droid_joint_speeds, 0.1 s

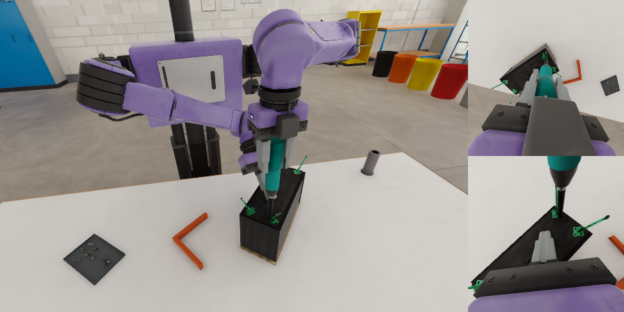R joints 99 -4 65 103 -106 -92 -37, 464 110 927, 72 7 -69, 9 -100 0, 0. L joints 106 28 85 88 -39 -114 97, 520 79 1080, 1 0 -100, -3 -100 0, 36. Torso joints 771. Base. Camera 824 -102 1334, -79 25 -56, 33 94 -4

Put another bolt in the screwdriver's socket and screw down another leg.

[0.00, 0.00, 0.00, 0.00, 0.00, 0.00, 0.00, 1.00, 0.00, 0.00, 0.00, 0.00, 0.00, 0.00, 0.00, 1.00, 0.000, 0.000, 0.000, 0.00]
